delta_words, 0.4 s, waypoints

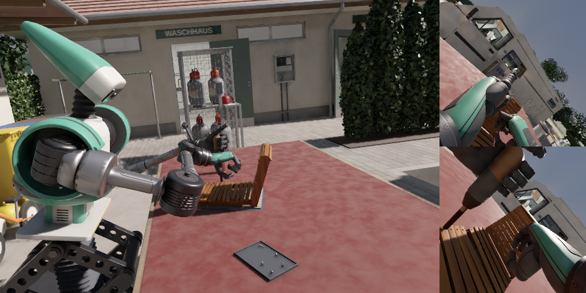R 27 373 1100, 50 87 5, 76 -47 45, 0, tips 17 36 106, 18 58 108, 6 43 74, -10 40 66, -21 39 59. L -13 250 1165, 38 -8 -92, -91 14 -38, 0, tips 66 -95 79, 21 -45 79, 5 -43 78, -11 -36 74, -28 -43 75. Base. Camera 481, -2 22 97, 100 9 0

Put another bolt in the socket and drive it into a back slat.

R left 41 down 9 near 58 tipnear 7 ccw 20 tipleft 3i500500500m500500499r500500500l500500500 L right 1 down 7 near 1 tipnear 1 open 1t499499500i500500497m500499497r500499496l500500499 B500500500
